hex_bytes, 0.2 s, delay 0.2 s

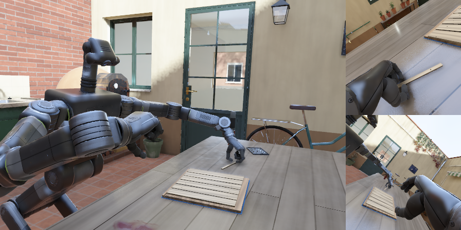R -61 167 653, 32 71 63, 32 -71 63, 51, tips 15 14 124, 24 80 125, 6 79 125, -10 40 66, -22 39 59. L 337 433 1319, -14 97 -17, -76 0 65, 8, tips 17 -30 107, 18 -63 108, 6 -43 74, -10 -40 66, -21 -39 60. Base. Camera 1198, 0 14 99, 100 -3 0

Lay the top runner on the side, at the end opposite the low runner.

80080080080080080077A8008008008008008008008008008008008008008008007F480381E800800800E7D800800800800800800800800800800800800800800800800800800
